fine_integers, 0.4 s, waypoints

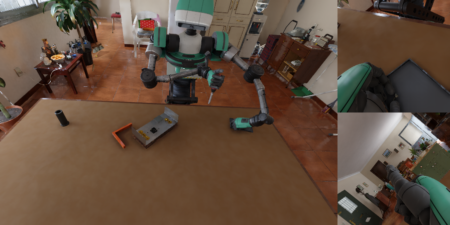R 477 164 1131, 55 83 9, 82 -56 13, 0, tips 65 95 80, 21 36 68, 5 32 57, -11 29 52, -27 35 66. L 454 356 759, -21 16 -97, 45 89 5, 4, tips 17 -33 106, 18 -61 108, 6 -43 74, -10 -40 66, -21 -39 59. Base. Camera 1157 -175 1515, -74 5 -68, 1 100 7
47744,16434,113064,-15201,-9486,-17828,0,6525,9466,7970,2136,3559,6764,540,3160,5750,-1143,2908,5247,-2729,3470,6633,45449,35617,75909,-6583,-28236,-1556,393,1734,-3329,10636,1797,-6106,10757,646,-4339,7448,-1008,-4012,6591,-2124,-3915,5933,0,0,0

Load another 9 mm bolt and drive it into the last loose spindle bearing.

47791,16473,113014,-15220,-9546,-17825,0,6398,9534,7973,2163,3726,6393,524,3487,5679,-1191,3099,4982,-2703,3642,6313,45474,35984,75670,-6593,-28223,-1601,402,1709,-3287,10674,1808,-6049,10781,642,-4341,7459,-1044,-4029,6576,-2080,-3921,5890,8,12,3
